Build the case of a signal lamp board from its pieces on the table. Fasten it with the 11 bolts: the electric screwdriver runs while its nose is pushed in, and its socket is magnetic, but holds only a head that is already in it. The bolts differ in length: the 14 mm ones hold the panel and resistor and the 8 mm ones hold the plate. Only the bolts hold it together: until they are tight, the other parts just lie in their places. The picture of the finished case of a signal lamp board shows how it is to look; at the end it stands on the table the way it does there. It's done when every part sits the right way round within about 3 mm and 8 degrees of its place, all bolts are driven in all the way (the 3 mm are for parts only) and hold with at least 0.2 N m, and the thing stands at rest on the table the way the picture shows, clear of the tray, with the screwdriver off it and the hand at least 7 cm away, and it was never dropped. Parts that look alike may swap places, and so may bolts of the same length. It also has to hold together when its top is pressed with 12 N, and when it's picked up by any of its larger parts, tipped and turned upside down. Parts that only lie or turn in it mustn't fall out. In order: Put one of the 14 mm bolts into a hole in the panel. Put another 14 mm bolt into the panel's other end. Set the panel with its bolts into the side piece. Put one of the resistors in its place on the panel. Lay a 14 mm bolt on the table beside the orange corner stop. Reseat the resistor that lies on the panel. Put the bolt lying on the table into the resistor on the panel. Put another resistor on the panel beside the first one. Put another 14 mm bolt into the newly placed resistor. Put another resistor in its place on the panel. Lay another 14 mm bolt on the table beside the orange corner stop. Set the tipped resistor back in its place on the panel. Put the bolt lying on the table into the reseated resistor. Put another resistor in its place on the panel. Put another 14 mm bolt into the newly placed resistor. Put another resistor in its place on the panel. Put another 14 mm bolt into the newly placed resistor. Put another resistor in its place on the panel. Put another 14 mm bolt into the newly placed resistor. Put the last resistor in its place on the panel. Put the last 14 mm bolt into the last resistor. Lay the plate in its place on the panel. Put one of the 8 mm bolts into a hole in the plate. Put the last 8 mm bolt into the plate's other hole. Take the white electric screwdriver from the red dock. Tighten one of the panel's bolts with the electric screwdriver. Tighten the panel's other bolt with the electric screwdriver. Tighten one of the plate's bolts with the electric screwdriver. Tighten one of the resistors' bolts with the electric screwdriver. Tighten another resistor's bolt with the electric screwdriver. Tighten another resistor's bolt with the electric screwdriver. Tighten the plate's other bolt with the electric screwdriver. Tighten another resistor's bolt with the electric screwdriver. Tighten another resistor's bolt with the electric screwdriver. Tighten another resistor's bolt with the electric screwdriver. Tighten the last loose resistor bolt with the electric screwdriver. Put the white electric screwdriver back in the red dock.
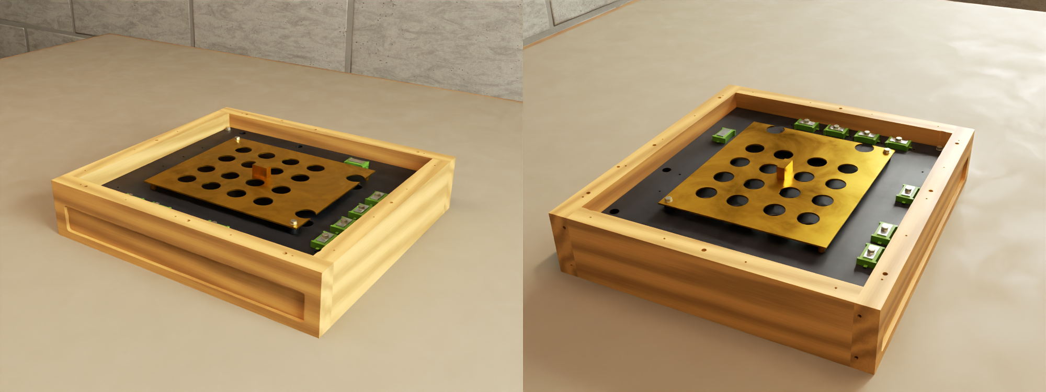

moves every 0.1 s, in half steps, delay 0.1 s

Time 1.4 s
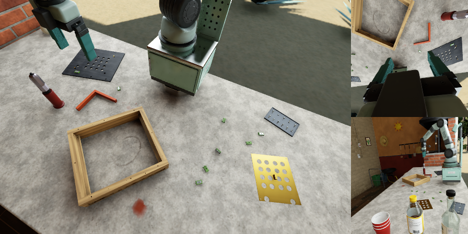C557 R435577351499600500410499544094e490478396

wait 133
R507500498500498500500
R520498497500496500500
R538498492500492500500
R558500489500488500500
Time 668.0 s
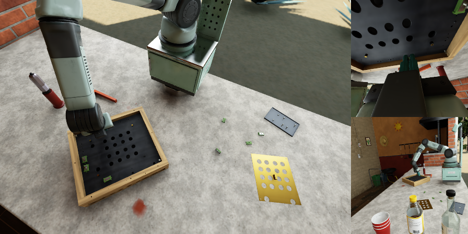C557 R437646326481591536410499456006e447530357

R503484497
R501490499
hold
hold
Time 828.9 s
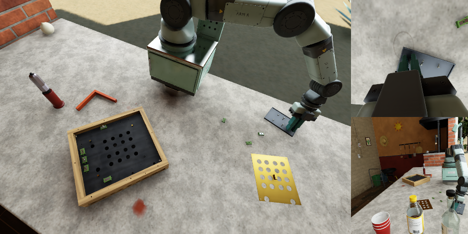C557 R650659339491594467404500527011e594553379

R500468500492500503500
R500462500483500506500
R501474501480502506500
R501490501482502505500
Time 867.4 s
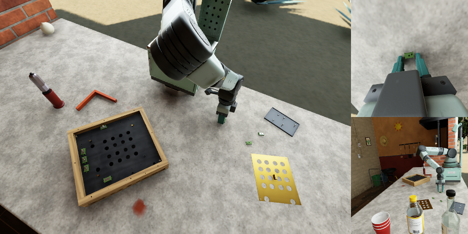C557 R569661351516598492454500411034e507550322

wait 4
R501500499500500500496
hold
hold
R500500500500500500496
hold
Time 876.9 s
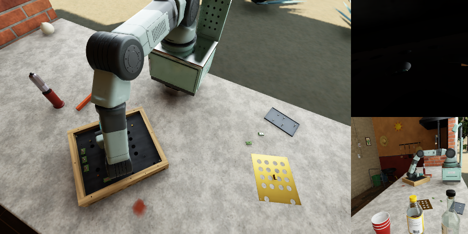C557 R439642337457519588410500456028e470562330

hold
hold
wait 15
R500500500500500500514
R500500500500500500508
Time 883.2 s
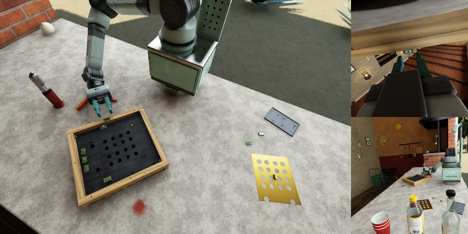C557 R438641340544502410590501544035e429585451

hold
hold
hold
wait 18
R501502496
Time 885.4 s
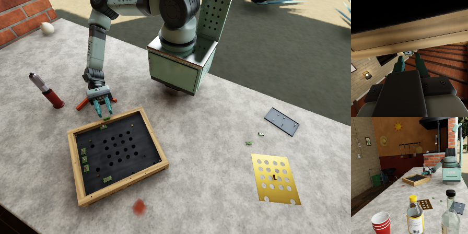C557 R438641340544502410590500544031e429586452

R503504491500502500503
R504504490500504500500
R504504493
R503504491500502500496
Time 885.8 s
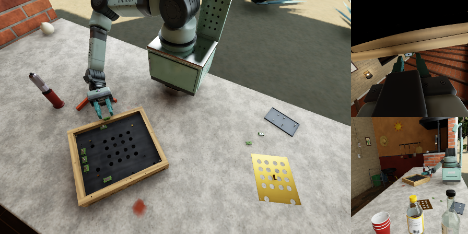C557 R438642338542502409591500542034e429587452

R503502491
R503500494
R503500497500500500506
R501500499
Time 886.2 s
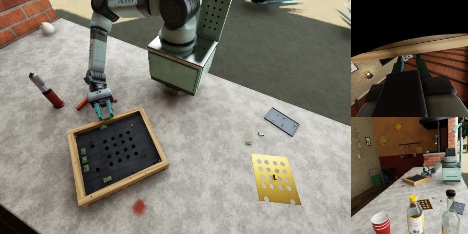C557 R439642337541502409591500542034e429588451

hold
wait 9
R500500500500500500494
hold
hold
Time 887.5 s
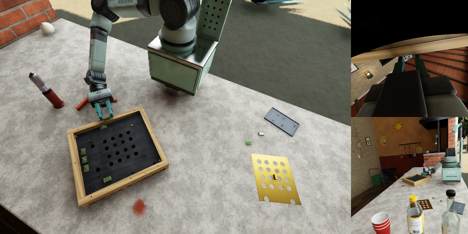C557 R439642337541502409591500542029e429588451

R500500500500500500494
hold
hold
hold
R500500500500500500494
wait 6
R500494500
R500480500
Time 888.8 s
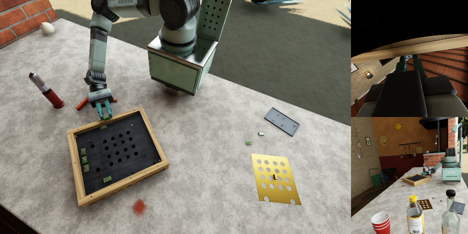C557 R439642337541502409591500542022e429588451

R503472497509500503500
R507472496521498507500
R515480493534496514500
R518492490547494518500
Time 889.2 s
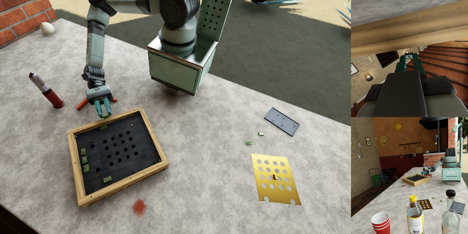C557 R440637336542510410591499542022e427580451

R520502491553494520500
R520506494554494522500
R520508494556496523500
R518510495554496525500
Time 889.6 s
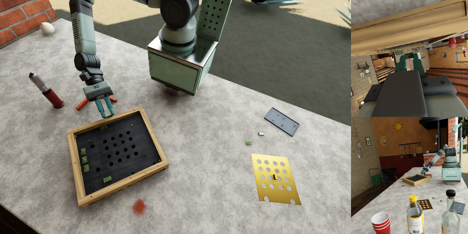C557 R444637335541548422589496545022e423551437

R517510497554496525500
R516510498553498526500
R516510498550498526500
R514508500546498525500e589420344
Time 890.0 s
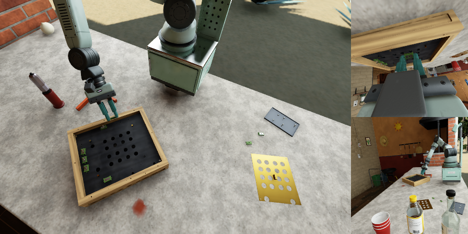C557 R448639334530581450589495545022e430522406

R513508501541498523500
R511508500540498525500
R511510500539498523500e621474366
R510510501534500522500
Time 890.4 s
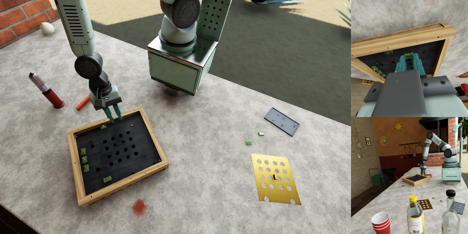C557 R451641334514597479590497544022e451508373

R509514503527500518500
R504512501520498514500
R501510501511498508500
R501506501506500503500
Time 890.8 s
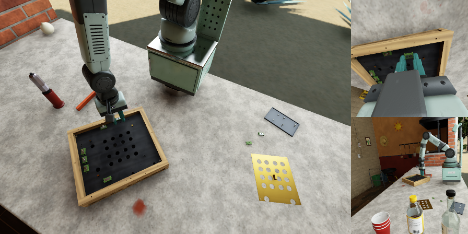C557 R452643334501600499590500545022e471507354

hold
hold
hold
hold
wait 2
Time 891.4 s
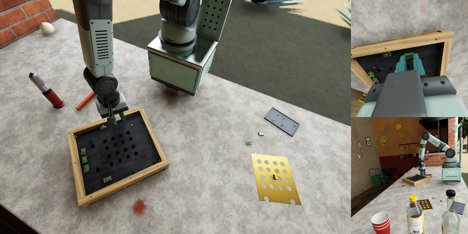C557 R452643334500600501590500545022e474508352

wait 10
R500502500
R499506501
R500510503
R500510503501500501500
R500510503
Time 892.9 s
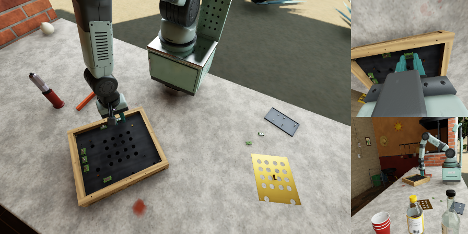C557 R452645334500600501590500545022e473509351

R499510501
R499510501
R499508501
R499508501
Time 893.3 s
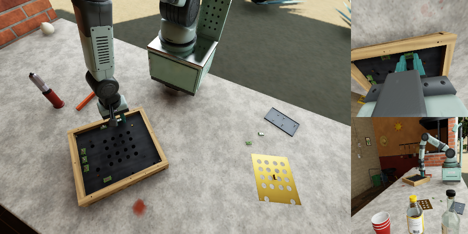C557 R452647335499600502590500545022e472511350

R499508501
R500508500
R500506500
R500506500
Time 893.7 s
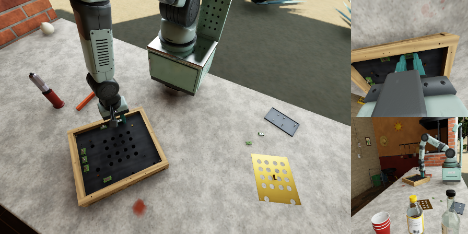C557 R452649335499600502590500545022e471512349

hold
R500504500
R500504500
R500504500
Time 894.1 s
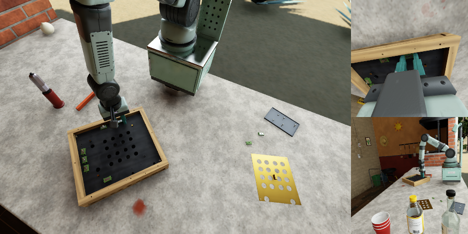C557 R452650335499600502590500545022e471513349

R500504500
R500500500
hold
hold
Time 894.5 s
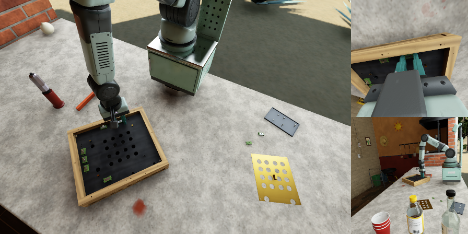C557 R452650335499600502590500545022e471513349

hold
hold
hold
hold
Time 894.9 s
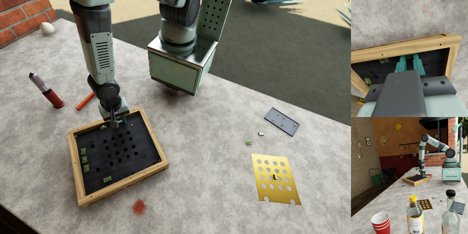C557 R452650335499600502590500545022e471513349

hold
hold
R500502500
hold
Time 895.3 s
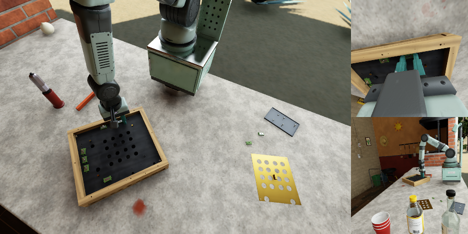C557 R452650335499600502590500545022e471513349

hold
hold
hold
hold
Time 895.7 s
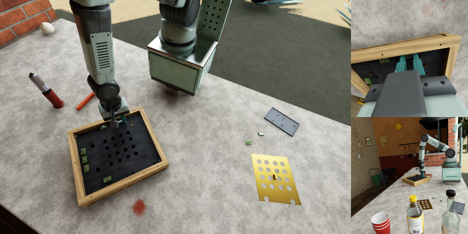C557 R452650335499600502590500545022e471513349

hold
hold
hold
hold
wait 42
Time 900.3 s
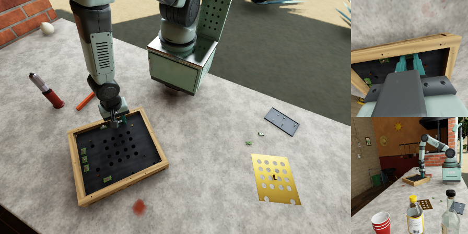C557 R452650335499600502590500545022e471513349

hold
hold
hold
hold
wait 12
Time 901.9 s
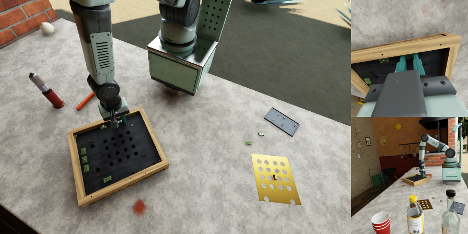C557 R452650335499600502590500545022e471513349

hold
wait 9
R500500500
hold
R500498500
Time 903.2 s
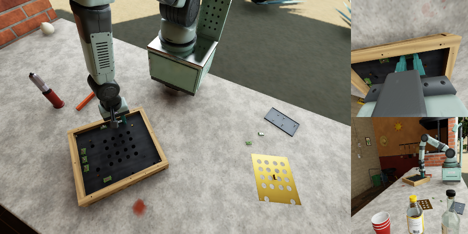C557 R452650335499600502590500545022e471513349

R500498500500500500515
R500500500500500500503
R500500500
R501492499
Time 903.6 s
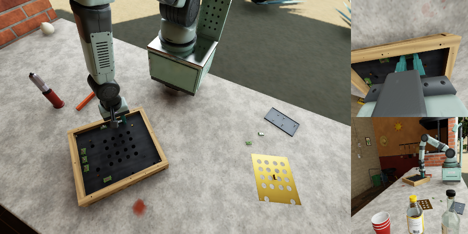C557 R452650335499600502590500545027e471513349

R503480497
R514466497500496500500
R530456498501490501500
R558462500503482503500
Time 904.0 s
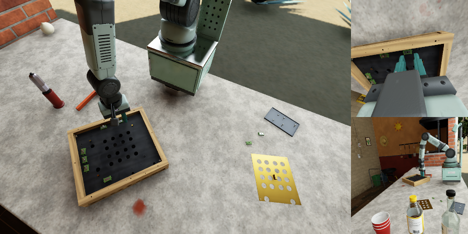C557 R454644334499600502589500546025e474510350

R586470500503474503497
R602480501506470503507
R605488501506470503500
R608492501504468504500
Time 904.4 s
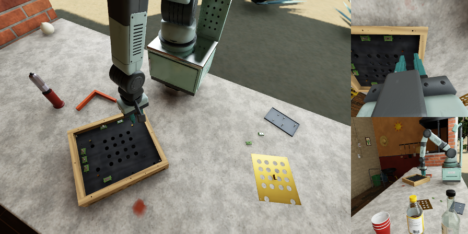C557 R473638334496600505578500563022e490502350

R608496501504468504497
R606496502504468504500
R606496502503468503496
R605496501503468503500
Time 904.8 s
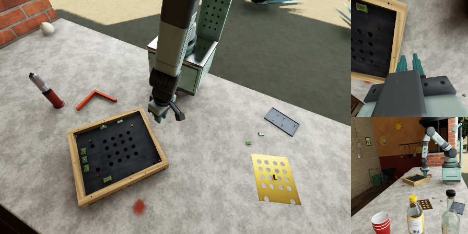C557 R497637334491599506560501580018e512500349

R606494500503468506500
R609496500503468506500
R608500501501470504497
R605502501501470504500e581510534
